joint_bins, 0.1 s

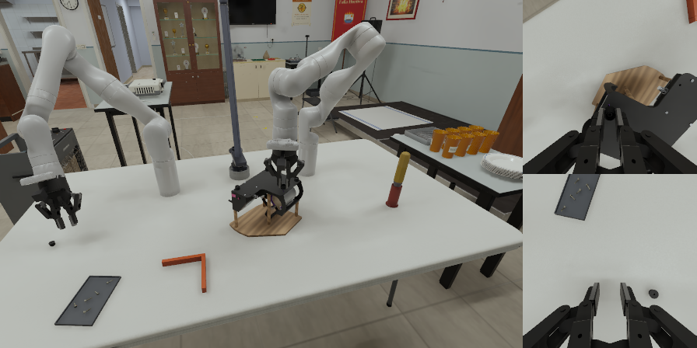R joints -104 42 -51 118 12 29 51, 317 -632 860, 41 14 -90, 1 -99 -16, 30. L joints -4 43 -68 92 41 74 134, 438 76 968, 1 1 -100, -42 -91 -1, 15. Camera 1146 -180 1410, -85 22 -49, 25 97 -1

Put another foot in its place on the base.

123 135 130 126 133 120 135 90 128 128 128 128 128 128 128 1
